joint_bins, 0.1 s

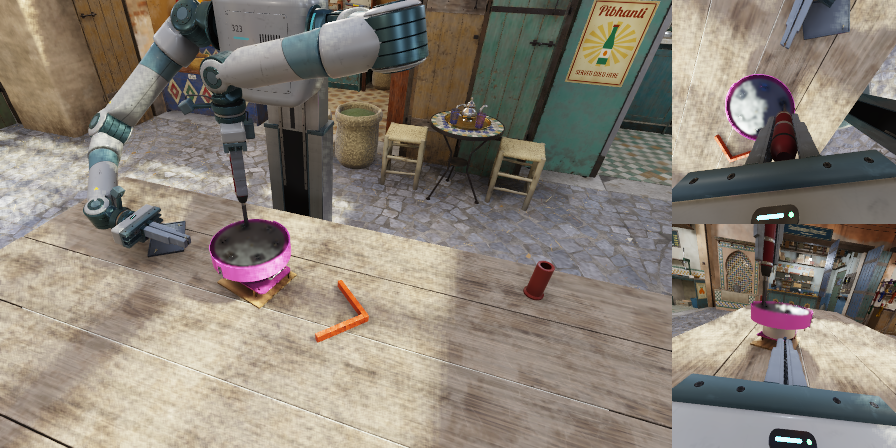R joints 33 37 -62 83 -36 51 -105, 540 -36 85, -1 99 -10, 100 1 -1, 3. L joints 102 33 -107 125 -88 75 36, 472 117 242, -1 0 -100, -82 -58 1, 30. Torso joints 760. Base. Camera 1125 577 698, -76 -26 -59, -33 94 2

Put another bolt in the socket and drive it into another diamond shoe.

128 128 128 128 128 128 128 12 128 128 128 128 129 128 128 39 128 128 128 128
